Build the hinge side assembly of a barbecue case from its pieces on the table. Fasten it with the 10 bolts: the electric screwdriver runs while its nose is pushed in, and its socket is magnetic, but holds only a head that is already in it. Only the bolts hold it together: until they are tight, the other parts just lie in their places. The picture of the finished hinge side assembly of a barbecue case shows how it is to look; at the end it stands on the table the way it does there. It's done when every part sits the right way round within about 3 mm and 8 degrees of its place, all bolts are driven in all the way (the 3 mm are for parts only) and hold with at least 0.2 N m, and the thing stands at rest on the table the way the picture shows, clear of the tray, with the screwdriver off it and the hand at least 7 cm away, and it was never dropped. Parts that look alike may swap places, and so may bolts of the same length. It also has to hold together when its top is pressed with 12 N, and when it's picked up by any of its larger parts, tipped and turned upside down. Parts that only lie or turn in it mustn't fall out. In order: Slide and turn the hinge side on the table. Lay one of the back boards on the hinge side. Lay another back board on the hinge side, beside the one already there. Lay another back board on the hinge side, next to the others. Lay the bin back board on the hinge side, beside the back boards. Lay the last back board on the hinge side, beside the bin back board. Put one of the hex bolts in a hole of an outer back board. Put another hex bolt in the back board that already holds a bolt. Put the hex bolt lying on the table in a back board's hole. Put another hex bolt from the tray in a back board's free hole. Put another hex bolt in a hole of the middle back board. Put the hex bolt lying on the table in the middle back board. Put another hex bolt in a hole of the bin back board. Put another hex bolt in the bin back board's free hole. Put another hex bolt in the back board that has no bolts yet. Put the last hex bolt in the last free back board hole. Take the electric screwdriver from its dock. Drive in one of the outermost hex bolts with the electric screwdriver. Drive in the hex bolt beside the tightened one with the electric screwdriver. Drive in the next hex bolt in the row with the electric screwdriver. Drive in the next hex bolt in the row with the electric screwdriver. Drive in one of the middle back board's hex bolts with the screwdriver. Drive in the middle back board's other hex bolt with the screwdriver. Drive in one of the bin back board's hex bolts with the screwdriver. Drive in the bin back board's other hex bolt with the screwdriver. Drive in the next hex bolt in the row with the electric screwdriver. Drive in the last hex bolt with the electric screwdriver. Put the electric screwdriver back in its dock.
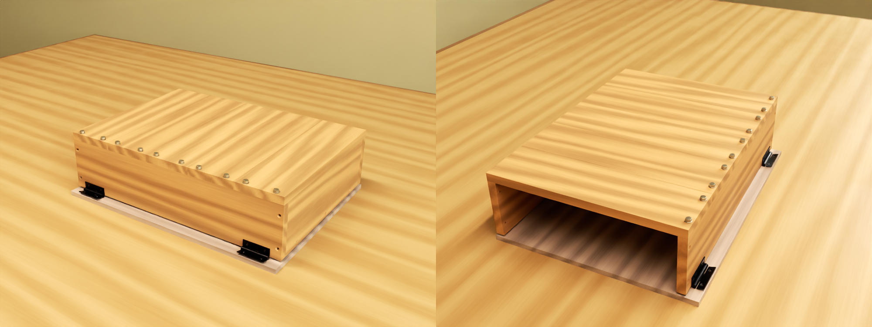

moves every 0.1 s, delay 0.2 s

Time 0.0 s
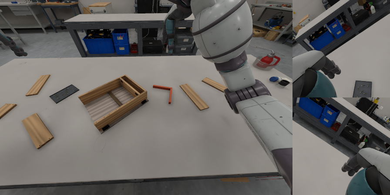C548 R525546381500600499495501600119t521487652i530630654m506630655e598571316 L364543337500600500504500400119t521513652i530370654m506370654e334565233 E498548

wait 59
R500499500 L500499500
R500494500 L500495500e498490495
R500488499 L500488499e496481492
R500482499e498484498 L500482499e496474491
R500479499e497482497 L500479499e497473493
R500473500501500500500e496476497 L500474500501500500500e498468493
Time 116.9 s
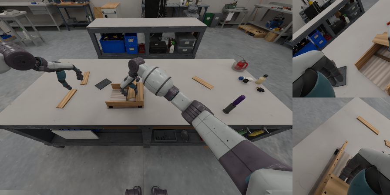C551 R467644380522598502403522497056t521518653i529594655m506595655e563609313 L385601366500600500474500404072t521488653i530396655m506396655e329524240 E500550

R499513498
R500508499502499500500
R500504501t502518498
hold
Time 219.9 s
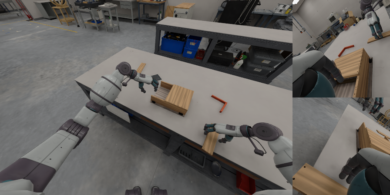C551 R612667306499600499421499561071t521512653i530604655m506604654e649597183 L504633381527596507404527497066t521485653i530399655m506399654e405621293 E500550

R500501500
hold
hold
hold
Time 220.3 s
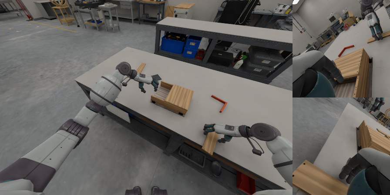C551 R612668306499600500421499561071t521512653i530604655m506604654e649598183 L504633381527596507404527497066t521485653i530399655m506399654e405621293 E500550

hold
R500501500
R500503500t500504500i500499500m500498500
Rt500508500i500496500m500495500
hold
Rt500505500i500496500m500495500
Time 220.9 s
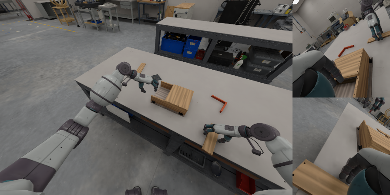C551 R612669306499600500421499561067t521515653i530603655m506602655e649598183 L504633381527596507404527497066t521485653i530399655m506399654e405621293 E500550

Rt500499500i500495500m500495500
Ri500495500m500495500
Ri500495500m501500500
R500502500i500494500m500501500
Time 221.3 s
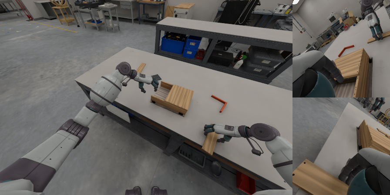C551 R612669306499600500421500561060t521517653i530597655m506597655e649598184 L504633381527596507404527497066t521485653i530399655m506399654e405621293 E500550

R500503500t501504500i500498500m500499500
Rt501509499i500495499m500496499
Rt501515499i500493499m500494499
R500504499i500492499
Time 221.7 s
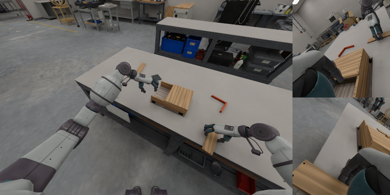C550 R612669306499600500421499561059t521516653i530595655m506596655e649598184 L504633381527596507404527497066t521485653i530399655m506399654e405621293 E500550

Rt501515498i500491498m500495499
Rm500495499
R500503500i500491499
hold
hold
R500504499
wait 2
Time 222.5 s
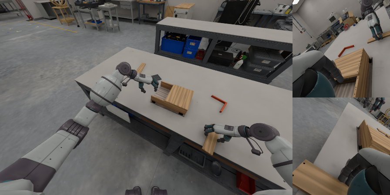C550 R612669306499600500421500561056t521518653i530594655m506595654e649598184 L504633381527596507404527497066t521485653i530399655m506399654e405621293 E500550

R500503500
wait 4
Re502496500
hold
R500503499
R498503496500499500500
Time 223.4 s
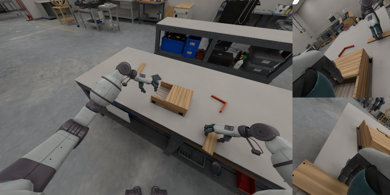C550 R612669306499600500421500561056t521518653i530594655m506595654e650597184 L504633382527596507404527497066t521485653i530399655m506399654e405621293 E500550

R495504493500497500500
R491504486500495500500
R487504481500493500500
R486504479499492500500
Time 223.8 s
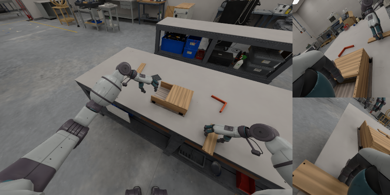C551 R611669305499600500419499559056t520518653i530594655m506595654e649597183 L504634382527596507404527497066t521485653i530399655m506399654e405621293 E500550

R486504480499492500500t503514499
R490504484499494500500
R493504489500496500500m500495499
R496504493
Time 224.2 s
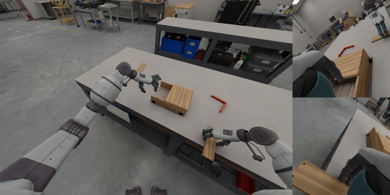C550 R606669298500600500414500550056t520518653i530594655m506595654e649595179 L504634382527596507404527497066t521485653i530399655m506399654e405621293 E500550

R498504496
Rt504515499i500492499
hold
hold
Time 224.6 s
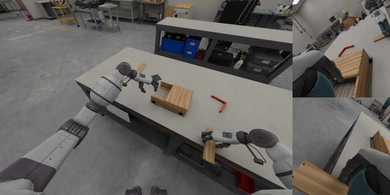C551 R605669296500600500412500548056t519518653i530594655m505595654e649594178 L504634382527596507404527497066t521485653i530399655m506399654e405621293 E500550

Rt505515499
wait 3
Rt503510499i500494499m500496499
Rt501503500i500498500m500499500
Rt500499500i500501500m500501500
hold
Rt500499500i500502500m500501500
Rt501499500m500501500
Rt501497500i500504500m500503500
Rt501496500i500504500m500504500
Ri500505500
Rt502496500
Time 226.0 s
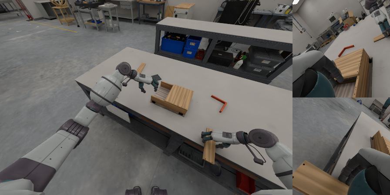C550 R605669296500600500412500548062t519515653i529596654m505598654e649594178 L504633382527596507404527497066t521485653i530399655m506399654e405621293 E500550

Rt502495500i501505500m500503500
Rt503492500i501510500m500507500
R500503500i501510500m501508500
Rt503494500i500509500m501507500
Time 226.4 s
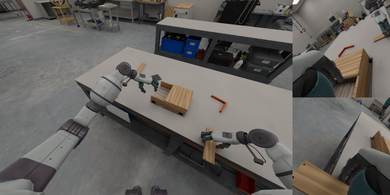C550 R605670296500600500412500548069t520512653i530601654m505601654e649594178 L504633382527596507404527497066t521485653i530399655m506399654e405621293 E500550

R500501500i500505500m501506500
R500496500t502494500i500505500m500508500
R500491499t501496501i500500501
R496490491t499498500i499500500m500503500
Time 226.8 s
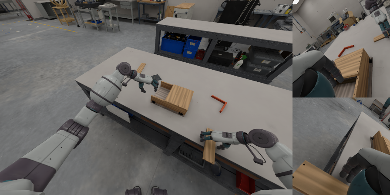C551 R604668296500600500412500548086t523505653i530611654m506611654e649594178 L504633382527596507404527497066t521485653i530399655m506399654e405621293 E500550

R492494482500499501500i499500500
R488497474500498501500t499501500i500501500m500499501
R488498473t499500500i500502500
R488498475500498500500
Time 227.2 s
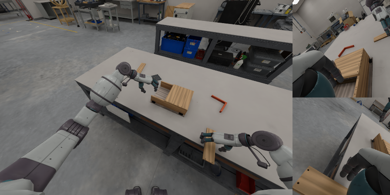C551 R602666289499600500412499547088t522504653i529611655m506613654e647593172 L504633382527596507404527497066t521485653i530399655m506399654e405621293 E500550

R490498479
R495499488
hold
hold
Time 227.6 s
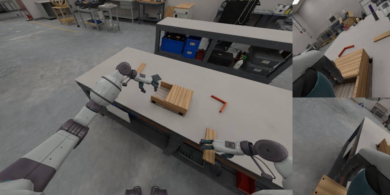C550 R598665281499600501411499546088t521504653i530612655m506612655e644591164 L504633382527596507404527497066t521485653i530399655m506399654e405621293 E500550

hold
R500500500
hold
hold
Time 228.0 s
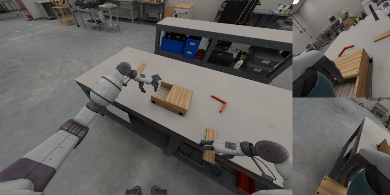C551 R598665281499600500411499546088t521504653i530612655m506612655e644591165 L504633382527596507404527497066t521485653i530399655m506399654e405621293 E500550

hold
R500502500
R499505500499499500500
R499509500
R499510501
R500510500
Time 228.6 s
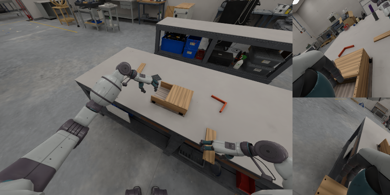C550 R598667281499600500411499545088t521504653i530612655m506612655e645591166 L504633382527596507404527497066t521485653i530399655m506399654e405621293 E500550

R500508500
R500506500
R500503501
hold
